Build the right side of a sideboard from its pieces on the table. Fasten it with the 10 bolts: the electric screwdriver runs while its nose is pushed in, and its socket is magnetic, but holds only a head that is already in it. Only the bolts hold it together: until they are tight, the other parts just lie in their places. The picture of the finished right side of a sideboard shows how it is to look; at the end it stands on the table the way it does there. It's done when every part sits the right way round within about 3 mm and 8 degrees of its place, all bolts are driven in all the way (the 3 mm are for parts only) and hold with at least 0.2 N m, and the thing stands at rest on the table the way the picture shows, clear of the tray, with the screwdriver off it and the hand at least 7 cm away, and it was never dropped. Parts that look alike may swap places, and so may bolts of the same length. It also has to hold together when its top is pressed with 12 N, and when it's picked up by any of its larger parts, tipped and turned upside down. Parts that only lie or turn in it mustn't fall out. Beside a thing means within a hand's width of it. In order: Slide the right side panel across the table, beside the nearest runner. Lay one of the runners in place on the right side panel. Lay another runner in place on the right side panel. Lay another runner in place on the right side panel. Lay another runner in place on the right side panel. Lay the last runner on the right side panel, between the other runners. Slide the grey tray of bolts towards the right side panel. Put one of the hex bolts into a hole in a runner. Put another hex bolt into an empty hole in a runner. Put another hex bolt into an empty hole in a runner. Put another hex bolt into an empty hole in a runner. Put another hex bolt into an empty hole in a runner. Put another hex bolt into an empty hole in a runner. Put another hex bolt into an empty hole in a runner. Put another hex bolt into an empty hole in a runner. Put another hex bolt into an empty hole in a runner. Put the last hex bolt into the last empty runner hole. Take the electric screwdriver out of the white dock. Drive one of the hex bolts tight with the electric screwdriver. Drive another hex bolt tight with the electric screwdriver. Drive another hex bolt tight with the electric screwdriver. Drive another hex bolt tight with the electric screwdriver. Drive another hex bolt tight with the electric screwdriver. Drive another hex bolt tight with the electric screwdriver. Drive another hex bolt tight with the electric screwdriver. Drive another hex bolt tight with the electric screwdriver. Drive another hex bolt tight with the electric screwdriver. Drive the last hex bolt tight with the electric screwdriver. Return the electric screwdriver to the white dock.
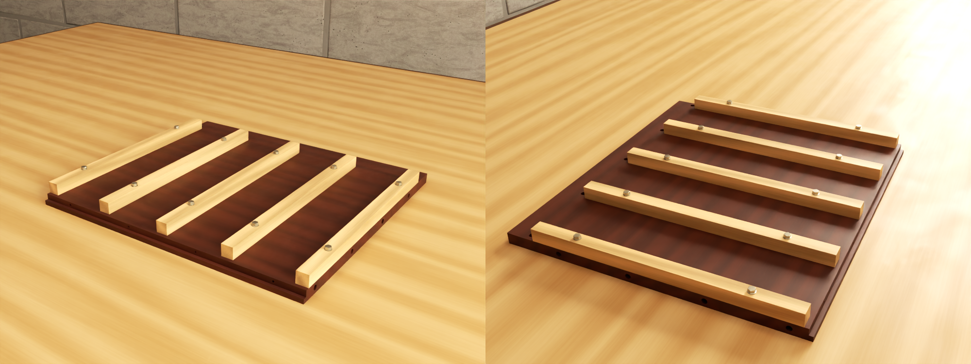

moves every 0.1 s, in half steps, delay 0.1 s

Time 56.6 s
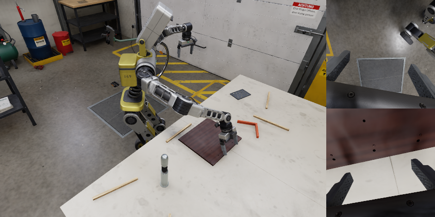C539 R605739454529591470573500569110e526656453 L546676637500600501415500448110e503647688

R456452545514500514500
R448454554516500515500
R443456561516500515500
R442458562516500515500e482476488
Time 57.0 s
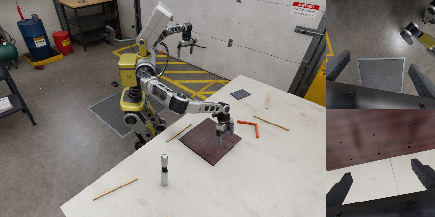C539 R596729462521595478572500569110e521652450 L546676637500600500415500448110e503647688

R442458562518502517500
R441456560518502517500
R441456560517500518500
R442456562517500518500
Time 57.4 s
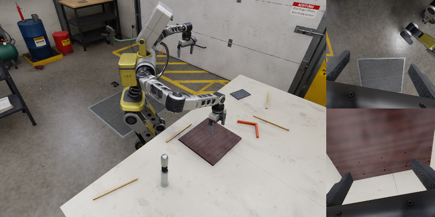C539 R582718477509599492573500569110e516647446 L546676637500600500414500448110e503647688

R444458563516500515500
R450462558514500514500
R458470549513502513500
R471478536511502509500
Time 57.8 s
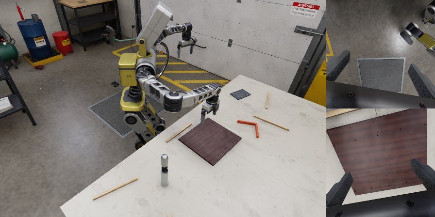C539 R571710489499600501572500569110e514646445 L546676637500600500415500448110e503647688

R483486522506500506500
R492494509
R496498502502500501500
R500500500
